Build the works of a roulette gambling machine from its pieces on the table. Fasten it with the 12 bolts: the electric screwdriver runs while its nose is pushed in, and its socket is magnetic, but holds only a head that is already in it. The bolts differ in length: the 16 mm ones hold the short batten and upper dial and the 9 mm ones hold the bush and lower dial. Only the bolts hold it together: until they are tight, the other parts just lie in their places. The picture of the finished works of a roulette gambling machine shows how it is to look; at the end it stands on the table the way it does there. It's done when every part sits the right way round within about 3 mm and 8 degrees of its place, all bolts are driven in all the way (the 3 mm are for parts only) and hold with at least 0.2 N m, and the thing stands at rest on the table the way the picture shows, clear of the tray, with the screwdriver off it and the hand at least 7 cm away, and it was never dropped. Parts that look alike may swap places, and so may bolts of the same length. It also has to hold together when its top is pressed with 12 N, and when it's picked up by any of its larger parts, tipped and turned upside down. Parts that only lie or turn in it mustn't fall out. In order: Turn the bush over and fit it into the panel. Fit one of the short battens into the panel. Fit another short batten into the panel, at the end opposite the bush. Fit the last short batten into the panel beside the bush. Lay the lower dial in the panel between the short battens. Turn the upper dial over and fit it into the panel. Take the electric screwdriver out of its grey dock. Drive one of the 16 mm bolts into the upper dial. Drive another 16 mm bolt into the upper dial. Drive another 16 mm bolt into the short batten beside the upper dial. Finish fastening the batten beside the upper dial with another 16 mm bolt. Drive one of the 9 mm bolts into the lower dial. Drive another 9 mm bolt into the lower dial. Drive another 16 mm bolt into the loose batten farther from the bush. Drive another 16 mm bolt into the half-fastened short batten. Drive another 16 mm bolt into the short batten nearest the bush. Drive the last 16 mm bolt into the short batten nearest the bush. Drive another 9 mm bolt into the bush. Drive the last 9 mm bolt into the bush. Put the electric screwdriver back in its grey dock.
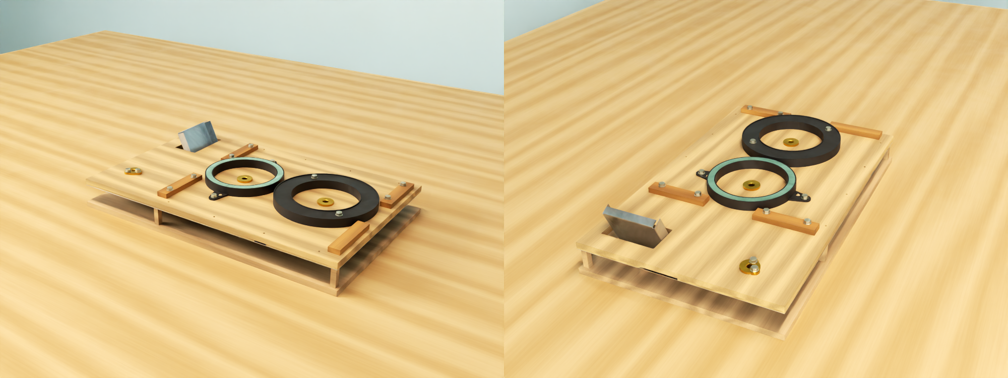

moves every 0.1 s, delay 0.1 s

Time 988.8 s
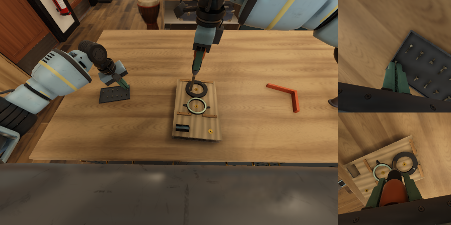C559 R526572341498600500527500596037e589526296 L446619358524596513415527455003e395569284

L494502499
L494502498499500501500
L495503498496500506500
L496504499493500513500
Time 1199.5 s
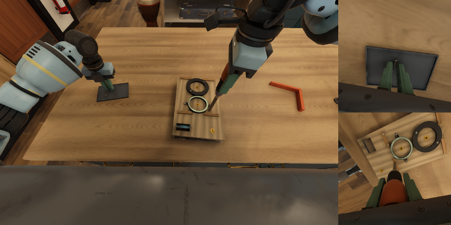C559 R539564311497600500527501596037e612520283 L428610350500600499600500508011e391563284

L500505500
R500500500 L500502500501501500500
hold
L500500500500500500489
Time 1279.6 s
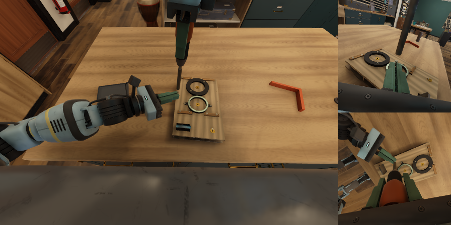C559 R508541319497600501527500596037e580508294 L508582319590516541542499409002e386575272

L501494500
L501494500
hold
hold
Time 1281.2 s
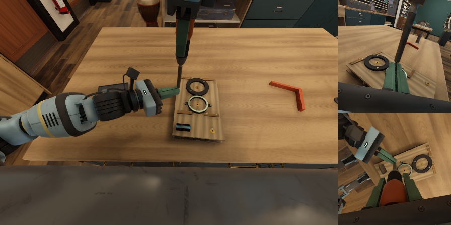C559 R508540319497600502527499596036e579507293 L508576320590517541542499409002e385571275

L500497500
L500502500
L499504500501500499500
hold
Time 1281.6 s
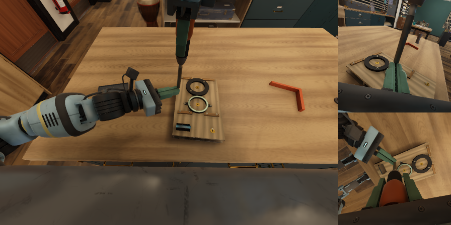C559 R508541319497600502527499596037e580508293 L508577320590516541542500409002e385572274

hold
L500500500
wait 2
L500500500
L500502501
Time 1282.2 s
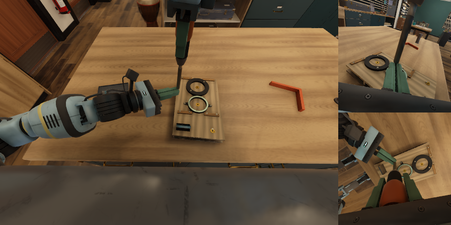C559 R508541319497600502527499596037e580508294 L508577320590516541542500409002e385572274

L500504501
L500504501501500498500
L500504500502500496500
L501505500503500495500
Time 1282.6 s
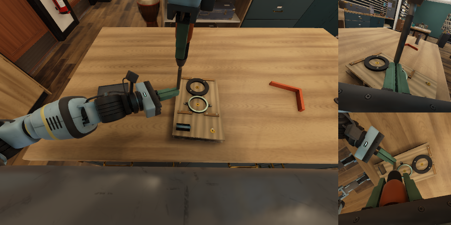C559 R508542319497600502527499596037e580508294 L508579320590512541541500409002e385575272

L501504500503500496500
hold
L501501500500500499500
hold
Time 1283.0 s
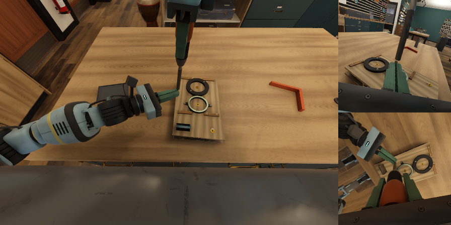C559 R508541319497600501527500596037e580508294 L508580320591507541541501409002e386579270

L500500500
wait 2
L501499500
L502497500
L502497499
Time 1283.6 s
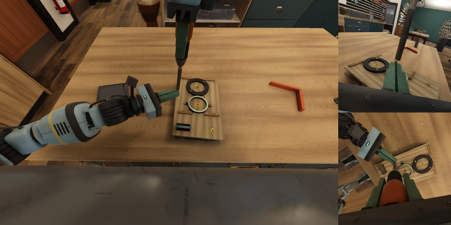C559 R508541319497600501527500596037e580508294 L509579320591507541541501409002e387579270

hold
hold
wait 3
L500499500
L500497501
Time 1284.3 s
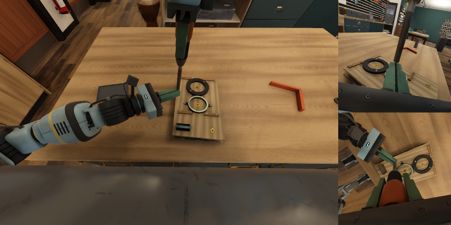C559 R508541319497600501527500596037e580508294 L509579320591507541541501409002e387579271

L500495501
L500495500
L500494499
L500493500
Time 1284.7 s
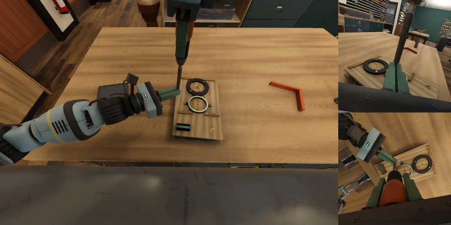C559 R508541319497600501527500596037e580508294 L509577320591508541542501409002e386578271

L500493500
L500494500
L500496500
L500500500
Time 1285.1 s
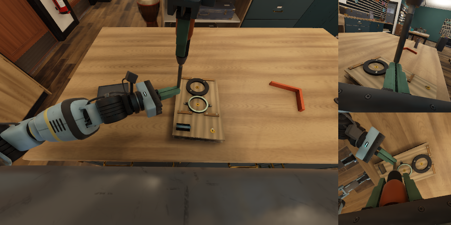C559 R508540319497600502527499596037e580507293 L509576320591508541541501409002e386577272

L500503499
hold
hold
L500500500
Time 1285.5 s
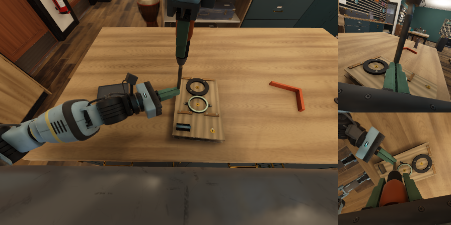C559 R508541319497600502527499596037e579508293 L509577320591507541541501409001e386578271

hold
hold
hold
L501502500
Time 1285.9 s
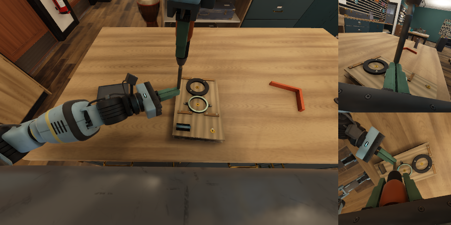C559 R508541319497600502527499596037e579508294 L508577320591507541541501409001e386578271

L502505500
L501507501
L499506501
L499504500
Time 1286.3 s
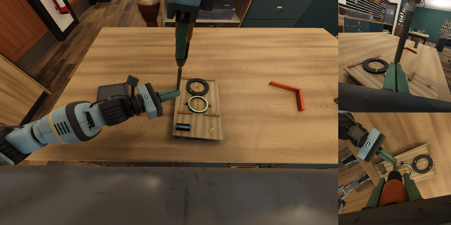C559 R508542319497600501527500596037e580508294 L509579320591507541541501409001e387580270

L500502500
hold
hold
hold
hold
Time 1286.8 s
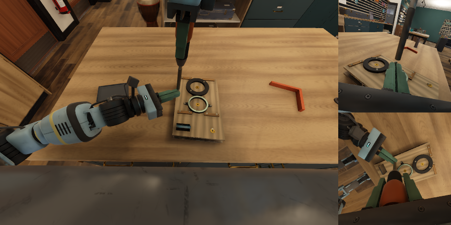C559 R508541319497600501527500596037e580508294 L509580320591507541541501409001e387580270

L499499500
L498496499
L498495498
L499496499
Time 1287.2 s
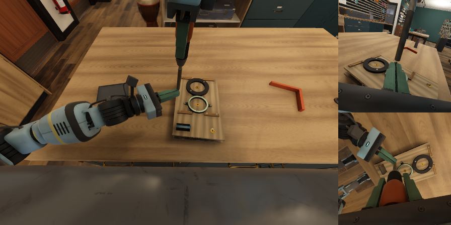C559 R508541319497600501527500596037e580508294 L508579319591507541541501409001e386579270

hold
hold
hold
hold
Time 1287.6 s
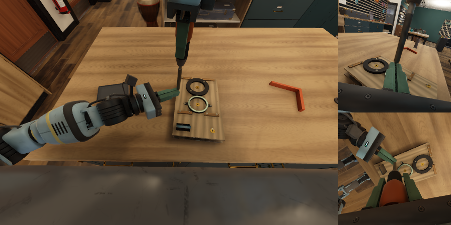C559 R508541319497600501527500596037e580508294 L508578320591507541541501409001e386579270

hold
L501499500
L501498499
L500496499
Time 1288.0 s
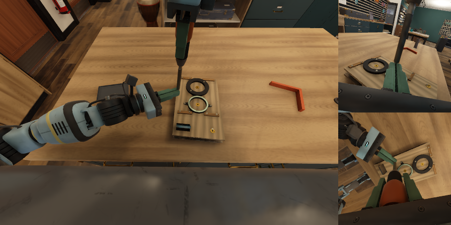C559 R508541319497600501527500596037e580508294 L508578320591507541541501409002e386579271

L500494500
L500493500
L500493500
L501494500
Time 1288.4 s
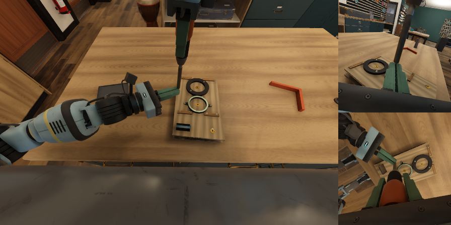C559 R508541319497600502527499596037e580508293 L508577320591508542542500409002e386577271

hold
L501500500
L500503500
L500503500
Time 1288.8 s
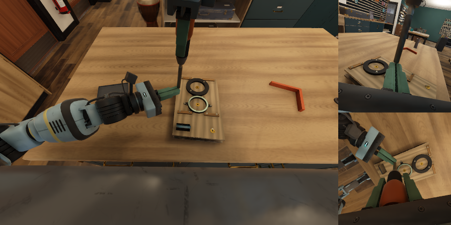C559 R508541319497600502527499596037e579508293 L508577320591508541541501409002e386577271

hold
hold
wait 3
L500501500
L500504500
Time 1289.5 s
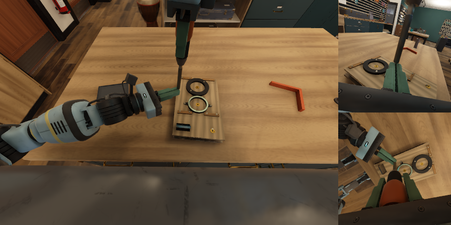C559 R508541319497600501527499596037e580508294 L508578320591507541541501409002e386578271

L500506500
L501507500
L501505500
L500503500
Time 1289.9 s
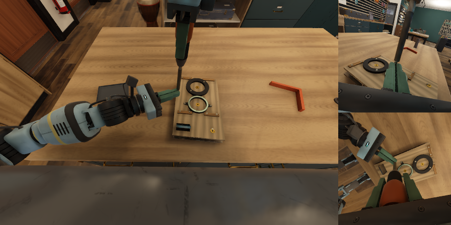C559 R508542319497600501527500596037e580508294 L509580320591507541541501409002e387580270

hold
hold
hold
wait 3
L499498500
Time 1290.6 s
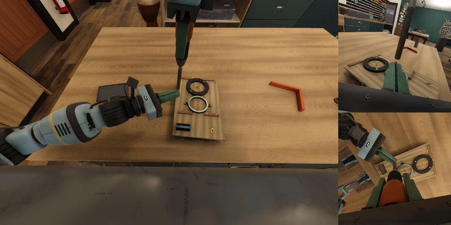C559 R508541319497600501527500596037e580508294 L509580320591507541541501409002e386580270

L499496499
L498495499
L498496499
hold
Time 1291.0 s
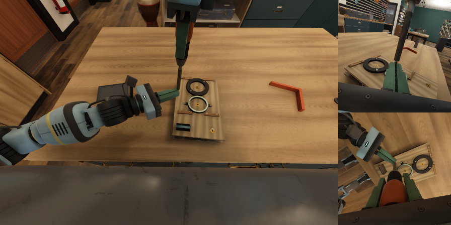C559 R508541319497600501527500596037e580508294 L508578319591507541541501409002e386578270

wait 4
L501500500
L501499500
L501498500
L501495500
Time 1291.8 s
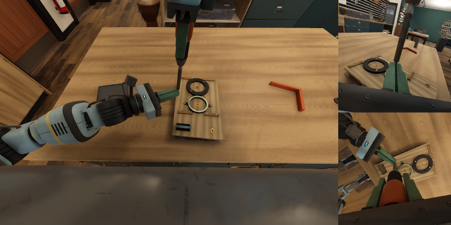C559 R508541319497600501527500596037e580508294 L508578319591507541541501409002e386578270

L501493499
L500491499
L500491499
Le501503499
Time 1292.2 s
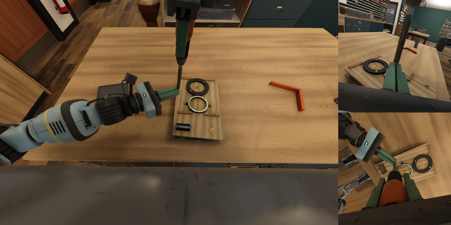C559 R508540319497600501527500596037e579508293 L508576319591508542542500409002e385577272

L500497499
L500501500
L501503501
L501503500
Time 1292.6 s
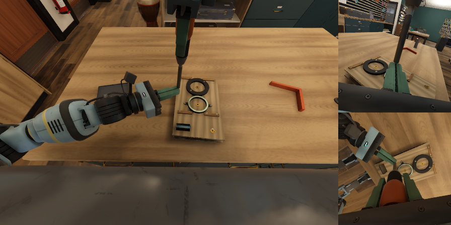C559 R508540319497600501527500596037e579508293 L508576319591508541541501409002e386578271

hold
hold
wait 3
L500501500
L499503500
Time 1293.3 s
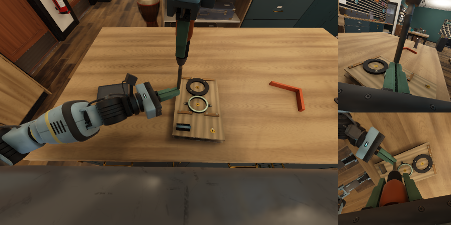C559 R508541319497600501527500596037e579508294 L508577319591507541541501409002e386579270

L499506500
L499507500
L500506500
hold
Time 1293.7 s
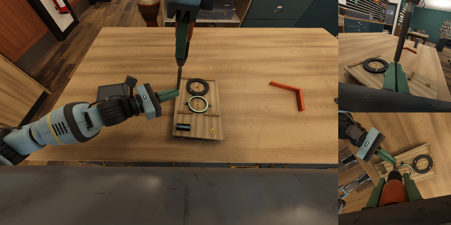C559 R508541319497600501527500596037e580508294 L508579319591507541541501409002e386580269

hold
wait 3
L500499500
L500497500
L500495499
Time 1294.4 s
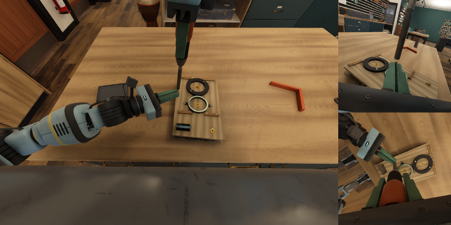C559 R508541319497600501527500596037e580508294 L508579319591507541541501409002e386580270

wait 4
L500500500
hold
L500499501
L501497501
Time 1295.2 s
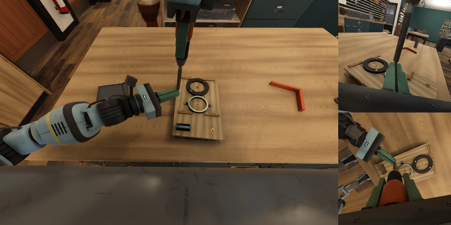C559 R508541319497600501527500596037e580508294 L508578319591507541541501409002e386579270

L501495500
L501494499
L500492499
L500491500
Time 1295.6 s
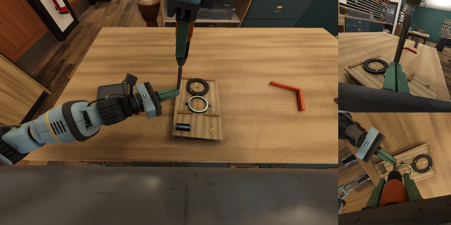C559 R508541319497600501527500596037e579508293 L508577319591508542542500409002e386578271

hold
hold
L500500500
L500503500
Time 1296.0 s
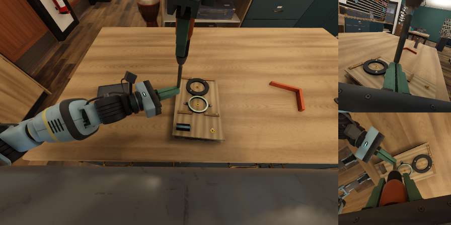C559 R508540319497600501527500596037e579507293 L508576319591508541542500409002e386577271

L500503500
hold
hold
hold
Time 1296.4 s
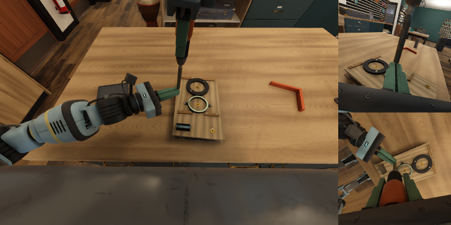C559 R508541319497600501527500596037e579508293 L508577319591507541541501409002e386578271

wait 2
L500502500
L500505500
L500507500
L501507500
L500505500
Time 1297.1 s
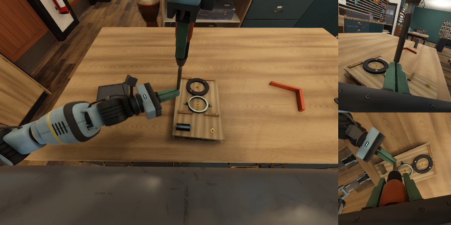C559 R508541319497600501527500596037e580508294 L508579319591507541541501409002e386580270

hold
hold
hold
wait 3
L500498500
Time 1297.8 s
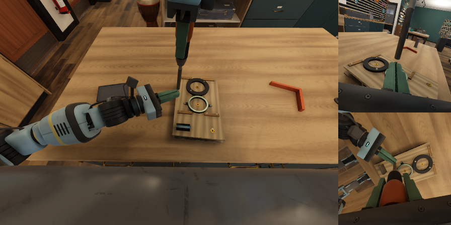C559 R508541319497600501527500596037e580508294 L508580319591507541541501409002e386580270

L501495500
hold
L500498500
hold
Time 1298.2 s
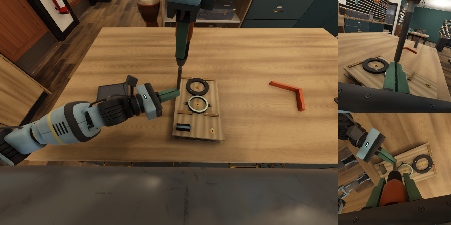C559 R508541319497600501527500596037e580508294 L509578319591507541541501409002e386579270

hold
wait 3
L499498500
L499496500
L499494499
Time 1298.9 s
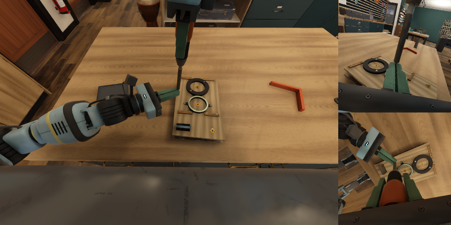C559 R508541319497600501527500596037e580508294 L508578320591507541542501409002e386579270

L500493499
L501491499
L502492500
L501494500
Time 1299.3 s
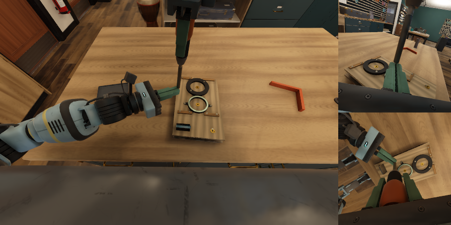C559 R508540319497600501527500596037e580508293 L508576319591508542542500409002e386577271

L500498500
L500504500
L499505500
L499503500
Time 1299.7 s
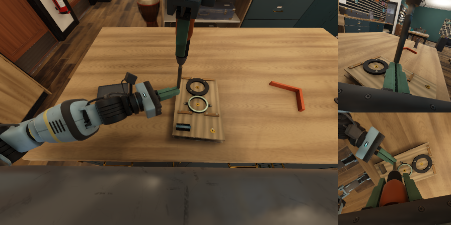C559 R508541319497600501527500596037e580508294 L508577320591507541541501409002e386578271

L500501500
hold
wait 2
L500500500
L500503500
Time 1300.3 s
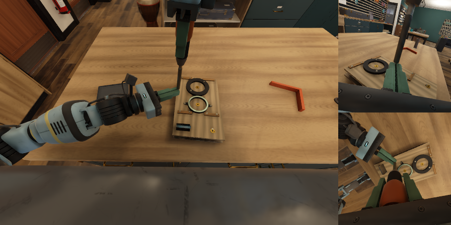C559 R508541319497600501527500596037e580508294 L508578319591507541541501409002e386578271

L500505500
L499506500
L500505499
hold
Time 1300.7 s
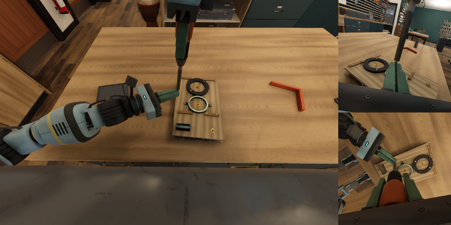C559 R508541319497600501527500596037e580508294 L508580319591507541541501409002e386580270

L500501500
hold
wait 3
L500498500
L500496501
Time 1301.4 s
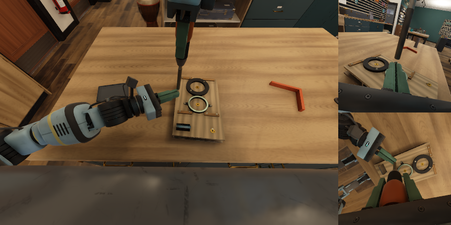C559 R508541319497600501527500596037e580508294 L508580319591507541541501409002e386580270

L500496501
hold
hold
hold
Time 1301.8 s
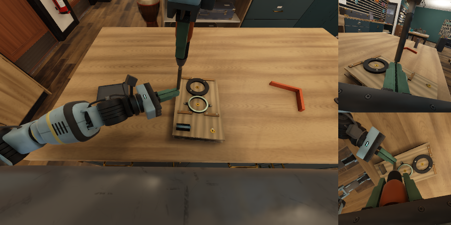C559 R508541319497600501527500596037e580508294 L508578320591507541541501409002e386579270

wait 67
L501503500
L501507500
L500510500
L500510500
L500508500
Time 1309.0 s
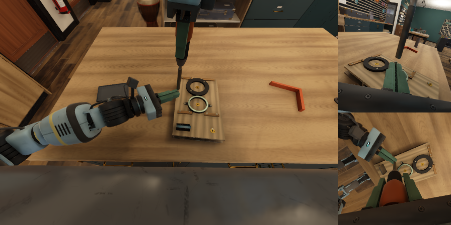C559 R508541319497600501527500596037e580508294 L508582320591507541541501409002e387581269

hold
hold
hold
hold
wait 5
